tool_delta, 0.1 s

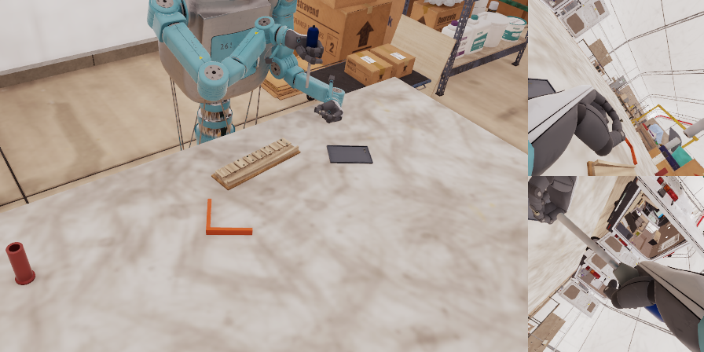R 211 717 1447, 34 2 -94, 94 -3 34, 0, tips 36 63 103, 20 35 71, 6 34 71. L 241 931 1462, -77 -20 -60, -61 0 79, 0, tips 18 -40 106, 19 -52 108, 6 -43 70. Base. Camera 1060, 4 64 77, 100 -6 0

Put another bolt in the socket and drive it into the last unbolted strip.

R499508497499501501500t498503499i502511484m500510486 L498506504504505503501t500499500i500502500m500500500
